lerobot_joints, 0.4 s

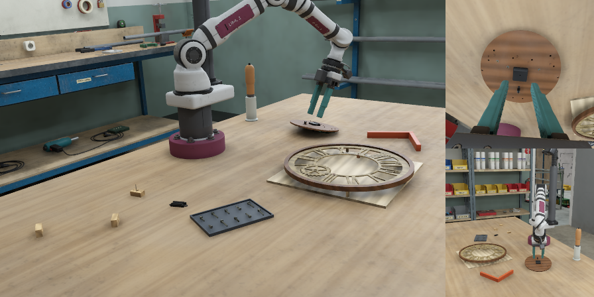R joints -61 55 74 -27 89 148, 201 353 65, -17 -34 -92, 92 -39 -3, 39. Camera 939 -892 428, -65 69 -31, 74 67 -6
{"j1.pos": -60.9, "j2.pos": 54.7, "j3.pos": 73.6, "j4.pos": -26.9, "j5.pos": 88.6, "j6.pos": 147.8, "grip.pos": 49}

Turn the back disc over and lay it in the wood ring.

{"j1.pos": -61.9, "j2.pos": 55.4, "j3.pos": 73.3, "j4.pos": -28.1, "j5.pos": 87.7, "j6.pos": 149.5, "grip.pos": 49}
